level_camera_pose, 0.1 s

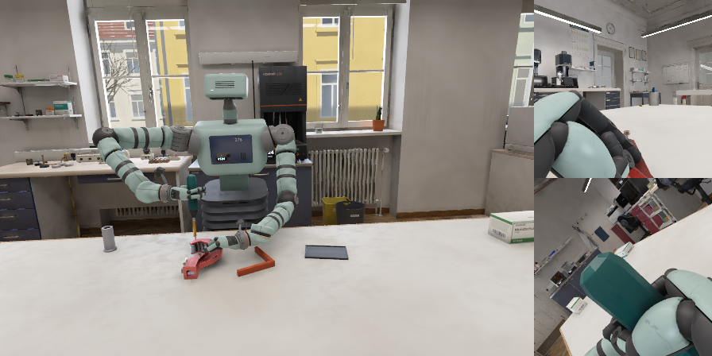R -240 286 1107, 83 1 55, 55 12 -83, 0, tips 11 38 101, 17 36 103, 3 38 102. L -223 464 969, -87 50 3, 31 50 81, 0, tips 17 -37 68, 15 -36 102, 5 -37 62. Base. Camera 515, -1 22 98, 100 3 0
R440571527583501555555512417000t500500500i500500500m500500500 L444616492413550503531550581000t500500500i500500500m500500500 B500500500

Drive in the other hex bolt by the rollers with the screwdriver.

R440572527583502555555512417000t514524486i498478485m501495497 Li500504499
